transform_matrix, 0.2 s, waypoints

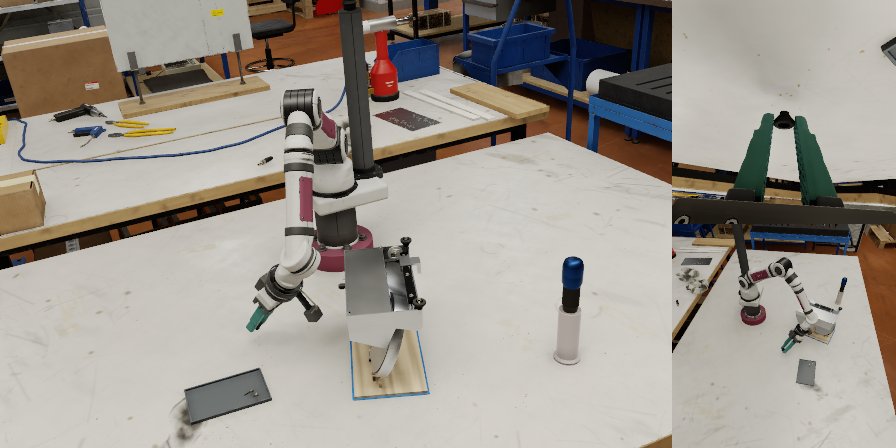R 246 -277 47, -54 -30 -79, 50 -87 -1, 21. Camera 1382 -471 818, -85 29 -45, 37 92 -10
matrix: 0.679 0.500 -0.538 0.246 0.398 -0.866 -0.302 -0.277 -0.617 -0.009 -0.787 0.047; gripper: 0.021

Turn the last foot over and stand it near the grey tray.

matrix: 0.681 0.502 -0.533 0.242 0.399 -0.865 -0.304 -0.281 -0.614 -0.006 -0.789 0.028; gripper: 0.000
